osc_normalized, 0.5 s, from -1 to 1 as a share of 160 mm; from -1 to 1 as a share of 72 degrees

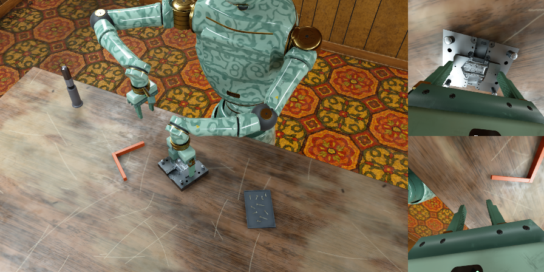R 427 -260 122, 0 0 -100, 94 -35 0, 47. L 542 -50 38, 0 0 -100, 44 90 0, 100. Base. Camera 1304 407 1279, -57 -27 -77, -41 91 -2

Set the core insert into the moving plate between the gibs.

[0.000, 0.000, 0.000, 0.000, 0.000, 0.000, 0.15, -0.006, -0.003, -0.036, 0.000, 0.000, 0.000, -0.63, 0.000, 0.000, 0.000]
